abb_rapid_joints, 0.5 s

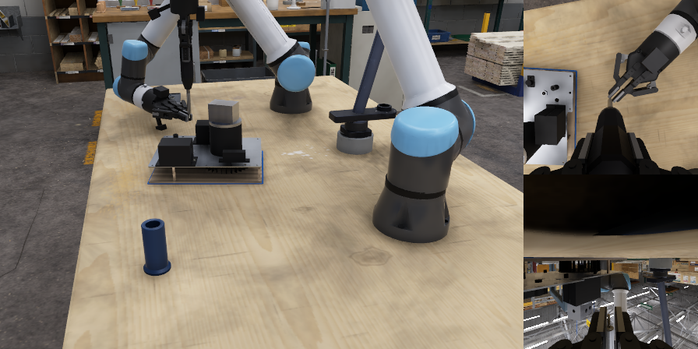R joints -13 37 104 62 50 7, 454 -213 66, -60 79 -14, -79 -61 1, 8. L joints 47 30 66 96 90 37, 437 -188 257, 2 -2 -100, -18 -98 1, 34. Camera 562 1199 510, -22 -88 -41, -97 24 0
T_ROB_R: MoveAbsJ [-12.7,37.2,103.8,62.1,50.3,7.3], vmax, fine, tool0;
T_ROB_R: g_MoveTo 8.0;
T_ROB_L: MoveAbsJ [47.3,29.5,66.0,96.2,89.9,37.1], vmax, fine, tool0;
T_ROB_L: g_MoveTo 33.8;

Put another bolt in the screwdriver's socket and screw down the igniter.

T_ROB_R: MoveAbsJ [-19.3,31.9,105.5,68.9,57.1,20.4], vmax, fine, tool0;
T_ROB_R: g_MoveTo 9.0;
T_ROB_L: MoveAbsJ [47.0,26.8,62.9,90.4,89.9,36.7], vmax, fine, tool0;
T_ROB_L: g_MoveTo 24.0;
